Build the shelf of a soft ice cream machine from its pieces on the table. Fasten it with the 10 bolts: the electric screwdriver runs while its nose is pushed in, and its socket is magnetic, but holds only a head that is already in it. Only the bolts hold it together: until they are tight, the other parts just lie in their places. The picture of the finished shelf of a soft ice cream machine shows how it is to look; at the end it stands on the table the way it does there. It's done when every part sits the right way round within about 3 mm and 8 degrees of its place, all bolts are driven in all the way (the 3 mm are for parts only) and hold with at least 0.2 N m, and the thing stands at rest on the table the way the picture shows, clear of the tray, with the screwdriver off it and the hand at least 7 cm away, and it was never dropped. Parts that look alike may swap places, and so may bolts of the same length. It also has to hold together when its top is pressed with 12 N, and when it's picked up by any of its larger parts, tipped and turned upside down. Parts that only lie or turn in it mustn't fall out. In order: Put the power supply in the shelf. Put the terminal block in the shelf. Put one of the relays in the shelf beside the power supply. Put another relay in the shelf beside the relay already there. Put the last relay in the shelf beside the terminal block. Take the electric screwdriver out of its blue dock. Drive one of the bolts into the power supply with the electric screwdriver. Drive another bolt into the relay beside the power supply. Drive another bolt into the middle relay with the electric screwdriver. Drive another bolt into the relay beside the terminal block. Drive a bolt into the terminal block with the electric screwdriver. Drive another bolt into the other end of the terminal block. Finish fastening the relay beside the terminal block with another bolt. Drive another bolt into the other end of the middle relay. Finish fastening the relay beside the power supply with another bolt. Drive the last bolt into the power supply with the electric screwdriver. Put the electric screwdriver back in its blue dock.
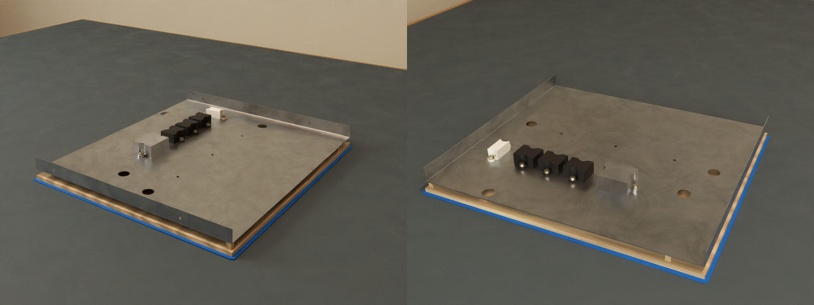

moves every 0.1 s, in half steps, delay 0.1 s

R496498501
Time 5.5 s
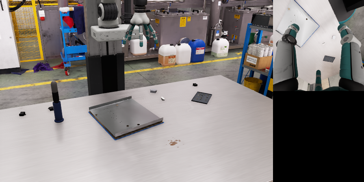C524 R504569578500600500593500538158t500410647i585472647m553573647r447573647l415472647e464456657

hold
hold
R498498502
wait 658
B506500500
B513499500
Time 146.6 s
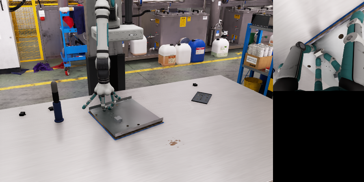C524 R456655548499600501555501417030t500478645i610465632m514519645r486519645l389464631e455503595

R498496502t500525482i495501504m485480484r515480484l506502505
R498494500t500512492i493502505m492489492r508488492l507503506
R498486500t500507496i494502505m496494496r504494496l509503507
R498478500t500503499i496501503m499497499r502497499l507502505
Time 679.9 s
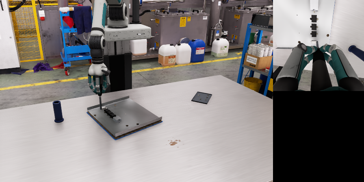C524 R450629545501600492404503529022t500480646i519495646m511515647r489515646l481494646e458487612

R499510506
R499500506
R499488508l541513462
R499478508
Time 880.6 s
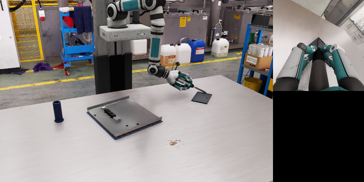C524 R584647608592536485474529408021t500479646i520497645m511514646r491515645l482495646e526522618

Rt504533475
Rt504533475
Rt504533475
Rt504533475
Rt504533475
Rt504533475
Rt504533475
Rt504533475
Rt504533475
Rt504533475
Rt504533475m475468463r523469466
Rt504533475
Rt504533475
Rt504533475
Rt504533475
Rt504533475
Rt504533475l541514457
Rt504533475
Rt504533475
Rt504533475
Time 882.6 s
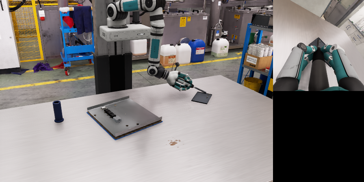C524 R584647608592536485474529408021t500479646i520497645m511514646r491514645l482495646e526522618

Rt504533475
Rt504533475
Rt504533475
Rt504533475
Rt504533475
Rt504533475
Rt504533475
Rt504533475
Rt504533475
Rt504533475
Rt504533475
Rt504533475
Rt504533475
Rt504533475
Rt504533475
Rt504533475
Rt504533475
Rt504533475r522469466
Rt504533475
Rt504533475
Rt503533475
R498498502506502499500t503533476
R503502504516506497500t503533476
R507506505526512495500t503533476
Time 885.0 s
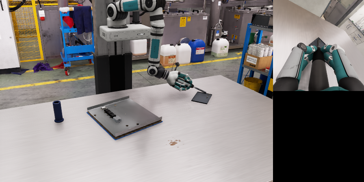C524 R585647608592536485473532409021t500479646i520497645m511514645r491514645l482495646e526522618

R511508504533514494500t503533476
R511506502528512495500t503533476
R509504503514506498500t503533476
R509500503t503533476m476467464l541514458
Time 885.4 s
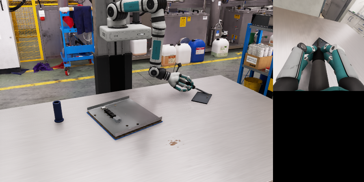C524 R587649608592536485467550420021t500479646i520497645m511514645r491514645l482495646e528524619

R508498501t503533476
R508498499t503533475i459496472
R508498497t503533476
R506498497498498502500t503533476
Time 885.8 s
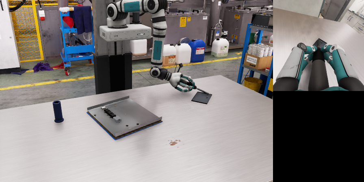C524 R589649608592536484467551421021t500479646i520496645m511514646r491514645l482495646e529525620

R506498499496498503500t503533476
R504498499486492502500t503533476m475468464
R500500500468486506500t504533476r522469467
R498498500465484506500t504533476
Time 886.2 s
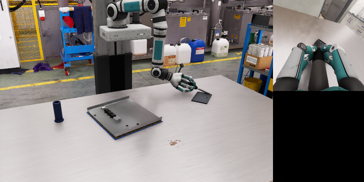C524 R590649607592536484469544416021t500479646i520496645m511514646r491514645l482495646e529525620

R498498500473486507500t504533476
R498496500492494503500t504533476
R496496503514504500500t504533476
R492494501522508498500t504533476l541513458
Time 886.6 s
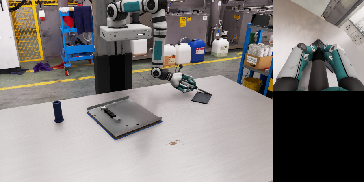C524 R590649607592536485473531409021t500479646i520496645m511514646r491515645l482495646e529525620

R488490502514506500500t504533476
R480486502506502499500t504533476i459497472
R472484505502500500500t504533476
R468482506t504533476
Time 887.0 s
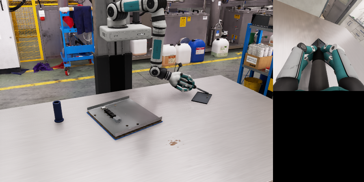C524 R587647608592536485470540413021t500479646i520496645m511514646r491514645l482495646e527523619

R471482507t504533476
R481488505t504533476
R491494504t504533476
R496496501t504533476
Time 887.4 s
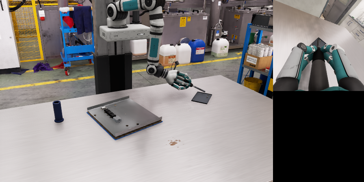C524 R583645609592537485470539413021t500479646i520496645m511514646r491514645l482495646e525521618

Rt504533475
Rt504533475
Rt504533476
Rt504533476
Rt504533475
Rt504533475
Rt504533475
Rt503533475
Rt503533475
Rt503533475
Rt503533475r521469467
Rt503533475
Rt503533475i458497471
Rt503533475
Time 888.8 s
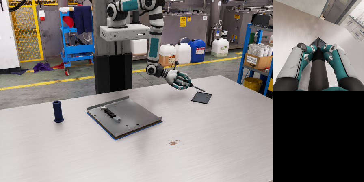C524 R583645609592536485470539413021t500479646i520496645m511514645r491514645l482494646e525521618

Rt503533475
Rt503533475l542513458
Rt503533475
Rt503533475
Rt503533475
Rt503533475
Rt503533475
Rt503533475
Rt503533475
Rt503533475
Rt503533475
Rt503533475r522470468
Rt503533475
Rt503533475
Rt503533475
Rt503533475
Rt503533475
Rt503533475
Rt503533475
Rt503533475
Rt503533475
Rt503533475m476468464
Rt503533475
Rt503533475
Rt503533476i459497472
Rt503533476
Rt503533475i458497471
Rt503533475r521470468
Rt503533475
Rt503533475
Rt503533475
Rt503533475
Rt503533475
Rt503533475
Rt503533475
Rt503533475
Rt503533475
Rt503533475
Rt503533475
Rt503533475
Rt503533475
R500498500t503533475
R508502499t503533475
R516508497t503533475
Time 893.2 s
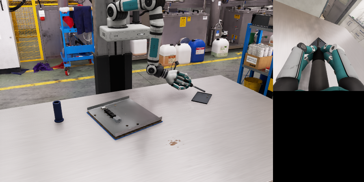C524 R584646608592536485470540413021t500479646i520496645m511514645r491514645l482494646e526521618

R520512498t503533475
R518512499t503533475
R512510500t503533475
R508506501t503533475
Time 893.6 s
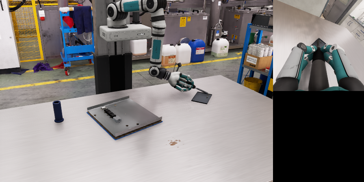C524 R588648608592536485470539413021t500479646i520496645m511514645r491514645l482494646e527523619

R509502503t503533475
R509498503t503533475i459497472
R506498501t503533475
R506498499492496503500t503533475l542512458
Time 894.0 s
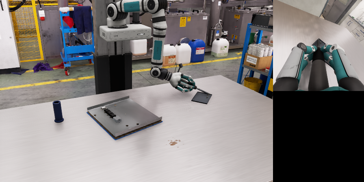C524 R590649608592536485470539413021t500479646i520496645m511514645r491514645l482495646e529525620

R504500499480490503500t503533475
R502500500467484506500t503533475
R502498502459480507500t503533475
R502498502453478510500t503533475m476467465r521470469
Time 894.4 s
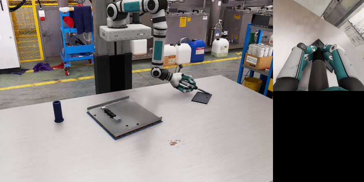C524 R590650607592536485476522406021t500479646i520496645m511514645r491514645l483494646e529525620

R502498502451476511500t503533476
R500498502451476511500t503533476
R500498502451476511500t503533476r520470469
R500498502451476511500t503533476
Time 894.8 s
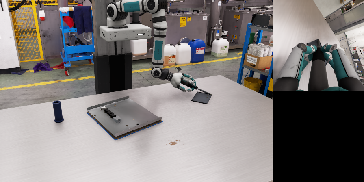C524 R591649607592536486492481402021t500479646i520496645m511514646r491514645l483494646e529525620

R500498502451476511500t503533476
R500500502453476510500t503533476
R500500502457478510500t503533475i458497471
Rt503533475
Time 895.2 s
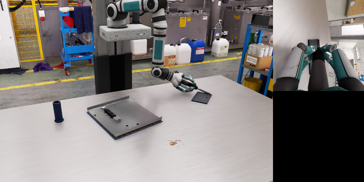C524 R591649607592537487508449415021t500479646i520496645m511514645r491514645l482494646e529524620

R501500504508500501500t503533475
R501500504532510498500t503533476i459497472
R500500502546516496500t503533475
R500500502550518495500t503533475
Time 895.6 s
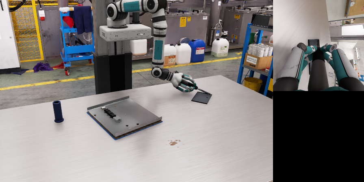C524 R591649607592537486501463407021t500479646i520496645m511514645r491514645l482495646e529524620

R500500502552520493500t503533475
R501500504552520493500t503533475m476468465l542511458
R501500504552520493500t503533475
R503500504552520495500t503533475
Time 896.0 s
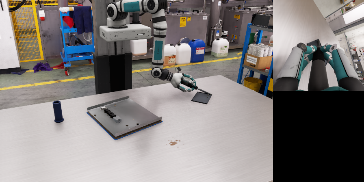C524 R591649607592536486487494401021t500479646i520495645m512514645r491514645l483495646e529525620

R503500504552518495500t503533476
R500500502546516494500t503533476
R500500502538514495500t504533476
R500498502518506499500t504533476
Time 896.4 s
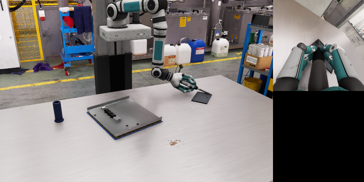C524 R591650607592536485473531409021t500479646i520495645m512513645r492514645l483495646e529526620

R498498502491494504500t504533476
R494494503479488506500t504533476
R490490502485492505500t504533476r519470470
R482486503494496503500t504533475
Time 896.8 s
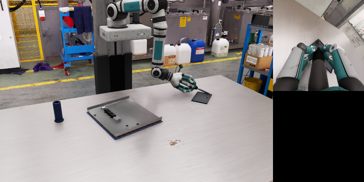C524 R590649607592536485476523406021t500479646i520495645m511513645r491514645l483494646e529525620

R474482505t504533475i458498470
R470484505500498500500t503533475
R474486503t503533475
R480490503t503533475i458498471
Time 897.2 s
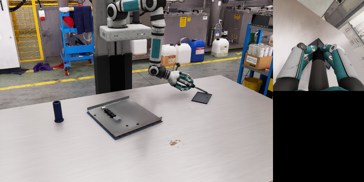C524 R585646608592537486477522405021t500479646i520495645m511513645r491514645l482494646e526522618

Rt503533475
Rt503533475
Rt503533475i458498470
Rt503533475
Rt503533475
Rt503533475
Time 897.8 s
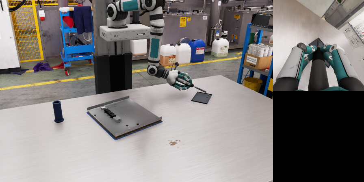C524 R584646608592537486477522405021t500479646i520495645m511513645r491514645l482494646e525521618

Rt503533475
Rt503533475
Rt503533475
Rt503533475
Rt503533475
Rt503533475
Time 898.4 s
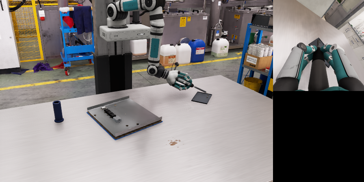C524 R584646608592537486477522405021t500479646i520495645m511513645r491514645l482494646e525521618

Rt503533475
Rt503533475
Rt503533475
Rt503533475
Rt503533475
Rt503533475
Rt503533475r519470471
Rt503533475
Rt503534475
Rt503534475
Rt503534475
Rt503533475i457498469r520471471
Rt503534475
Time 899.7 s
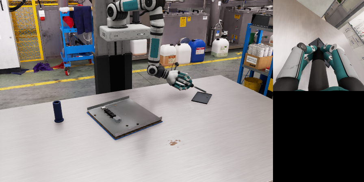C524 R584646608592537486477522405021t500479646i520495645m511513645r491514645l482494646e525521618

Rt503534475i458498470
Rt503534475
Rt503534475
Rt503534475l542511459
Rt503534475
Rt503534475
Rt503534475r519471471
Rt503534475
Rt503534475
Rt503534475i457498469
Rt503534475
Rt503534475i458498470
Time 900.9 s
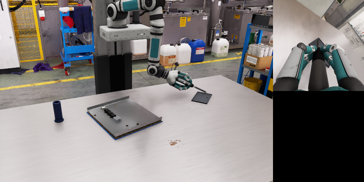C524 R584646608592537486477522405021t500479646i520495645m511514645r491514645l482494646e525521618

Rt503534475
Rt503534475
Rt503534475i457498469
Rt503534475
Rt503534475i458498470m477468466
Rt503534475
Rt503534475
Rt503534475r519471472
Rt503534475
Rt503534475
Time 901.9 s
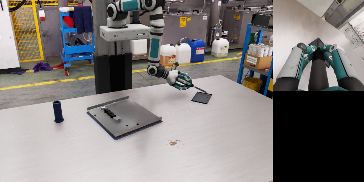C524 R584646608592537486477522405021t500479646i520495645m511513645r491514645l482494646e525521618

R496494499t503534475
R489484498499502504500t503534475
R479468494498506511500t503534475
R459446489497510519500t503534475i457498469
R440434484497514527500t503534475
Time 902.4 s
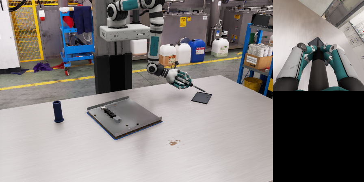C524 R582643607590540484474520405021t500479646i520495645m511513645r491514645l482494646e524516618

R425432481497518531500t503534475
R419438476498522535500t503534475i458498470
R415444468498522535500t503534475
R416450462500524535500t503534475i457498469
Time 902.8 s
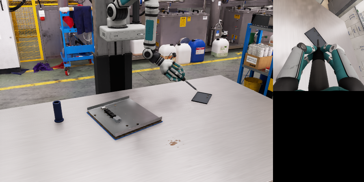C524 R567631603577558472459511409021t500479646i520495645m511513645r491514645l483494646e515493625

R418458460502524534500t503534475
R417464458504526532500t503534475
R416468452505528530500t503534475i458498470
R415470446509530527500t503534475
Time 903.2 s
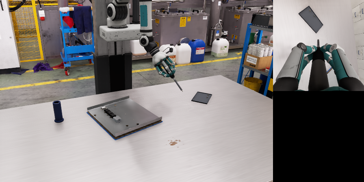C524 R549623594555575462443500418021t500479646i520495645m511513645r491514645l483494646e503476633

R414474440510530525500t503534475i457499469
R414478438512528522500t503534475
R416480436514528520500t503534475
R416484436516526520500t503534475
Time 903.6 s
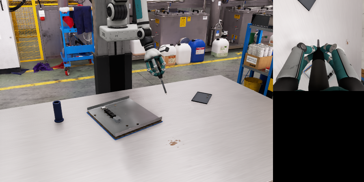C524 R528618580530587460426494433021t500479646i520495646m511513645r491514645l483494646e491468637

R417486433515524518500t503534475
R417488433517524515500t503534475
R413488432517524515500t503534475
R411488431517524513500t503534475
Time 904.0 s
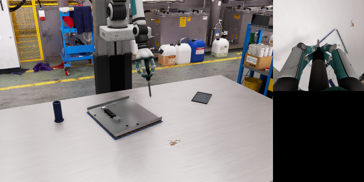C524 R513616569514593466417492445021t500479646i520495646m511513645r491514645l483494646e486468635

R412490428518526509500t503534475l542510459
R414494430517528507500t503534475
R417496433517530505500t503534475
R418502439517530503500t503534475
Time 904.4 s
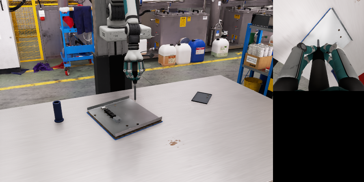C524 R495615555502597477409493460021t500479646i520495646m511513645r491514645l483494646e480472627

R417508442516528499500t503534475r519472473
R415516446516528497500t503534475
R420520451515526495500t503534475
R432520459513520494500t503534475
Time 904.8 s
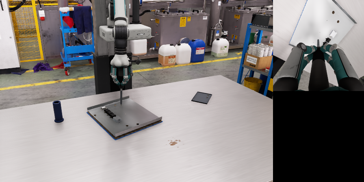C524 R475618541499600492402498482021t500479646i520495646m511513645r491514645l483494646e470483615

R454518472508514497500t503534475m478468466
R475512484504508497500t503534475i457499468
R491504494t503534475
Rt503534475i457499469
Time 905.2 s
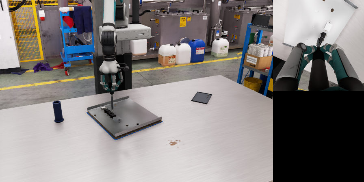C524 R467622536502600498400502491021t500479646i520494646m511513645r491514645l483494646e466488610

Rt503534474
Rt503534474i458499469
Rt503534475i457499469
Rt503534475
Rt503534475
Rt503534474r518472473
Rt503534475
Rt503534475
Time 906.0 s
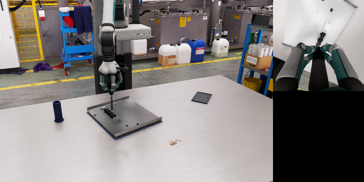C524 R467622535502600498400502491021t500479646i520494646m511513645r491514645l483494646e466488610

Rt503534475
Rt503534475
Rt503534475
Rt503534475
Rt503534475
Rt503534475
Rt503534475r518472474
R500498502t503534475
R500502502t503534475m477469467
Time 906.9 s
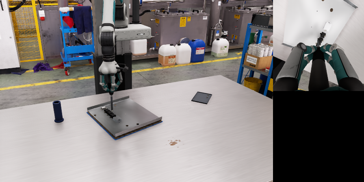C524 R467622535502600498400502491021t500479646i520494646m511513645r491514645l483494646e466488610

R500506500t503534475
R498508500t503534474i457499468
R498508500t503534475l542510459
R498506500t503534475
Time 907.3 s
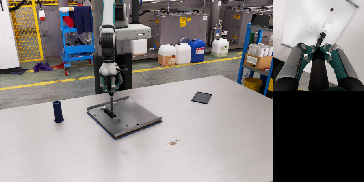C524 R467624535502600498400502491021t500479646i520494646m511513645r491514645l483494646e466490609

Rt503534474
R500500500t503534474
Rt503534475
Rt503534474i457500467
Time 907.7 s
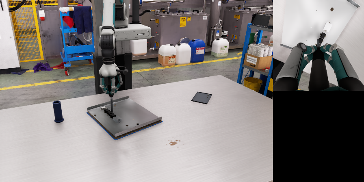C524 R467625535502600498400502491021t500479646i520494646m511513645r491514645l483494646e466491609

R500496502t503534474
Rt503534474
Rt503534474i457499468
Rt503534474
R500498502t503534474
R499502504t503534474
R499508504t503534474i457500467
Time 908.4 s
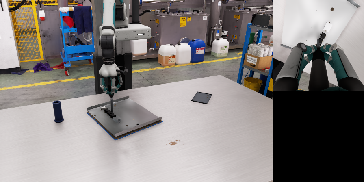C524 R467625535502600498400502491021t500479646i520494646m511513645r491514645l483494646e466491609

R500510502t503534474i457499468
R500510502t503534474m478468467
R501512504t503534474i457500467
Rt503534474i457499468
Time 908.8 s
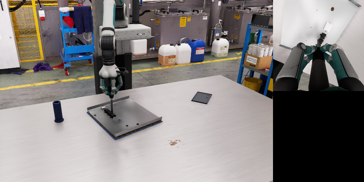C524 R467627535502600497400502491021t500479646i520494646m511513645r491514645l483494645e466492608

R499506506500500500500t503534474
Rt503534474
R496508503t503534474i458499469l542509459
Rt503534474
